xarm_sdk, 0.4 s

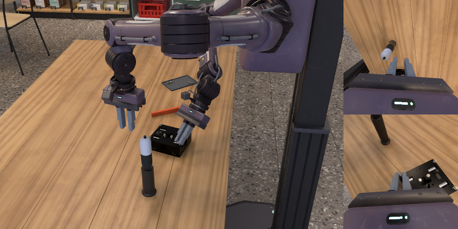R 323 74 69, 42 54 -73, 79 -61 0, 8. L 448 269 252, 0 0 -100, 96 -28 0, 20. Base. Camera 144 1197 896, 15 -83 -53, -99 -17 -3
right.set_servo_cartesian([323.3, 73.8, 68.8, 179.9, -43.3, 52.3])
right.set_gripper_position(64)
left.set_servo_cartesian([448.2, 268.8, 252.4, 179.8, 0.2, 73.7])
left.set_gripper_position(151)
base.move(0.0, 0.0, 0.0)

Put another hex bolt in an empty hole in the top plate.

right.set_servo_cartesian([324.5, 75.6, 66.8, 179.9, -43.3, 52.3])
right.set_gripper_position(2)
left.set_servo_cartesian([448.5, 268.8, 252.3, 179.9, 0.1, 73.8])
